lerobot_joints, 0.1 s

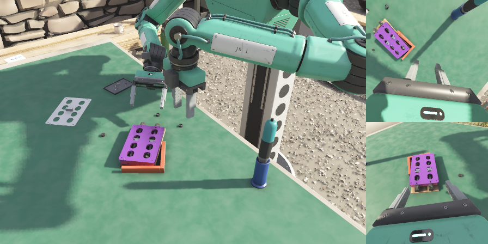R joints 24 40 -61 122 -164 42 24, 489 -29 848, 57 62 -54, 76 -65 6, 97. L joints 83 56 -77 107 88 -98 51, 561 301 1041, -1 -1 -100, 0 100 -1, 44. Torso joints 667. Base. Camera 975 886 1527, -46 -66 -59, -82 57 0
{"right_j1.pos": 23.7, "right_j2.pos": 39.8, "right_j3.pos": -61.2, "right_j4.pos": 122.0, "right_j5.pos": -164.0, "right_j6.pos": 42.3, "right_j7.pos": 24.2, "right_grip.pos": 88, "left_j1.pos": 83.0, "left_j2.pos": 56.0, "left_j3.pos": -77.2, "left_j4.pos": 107.0, "left_j5.pos": 88.2, "left_j6.pos": -97.5, "left_j7.pos": 50.5, "left_grip.pos": 40, "t1.pos": 666.9, "forward.pos": 0.0, "left.pos": 0.0, "turn_left.pos": 0.0}

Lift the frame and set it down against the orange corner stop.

{"right_j1.pos": 10.9, "right_j2.pos": 33.4, "right_j3.pos": -50.8, "right_j4.pos": 119.5, "right_j5.pos": -164.9, "right_j6.pos": 39.6, "right_j7.pos": 16.1, "right_grip.pos": 88, "left_j1.pos": 83.0, "left_j2.pos": 56.0, "left_j3.pos": -77.2, "left_j4.pos": 106.9, "left_j5.pos": 88.1, "left_j6.pos": -97.5, "left_j7.pos": 50.5, "left_grip.pos": 40, "t1.pos": 666.8, "forward.pos": 0.0, "left.pos": -0.2, "turn_left.pos": 0.0}
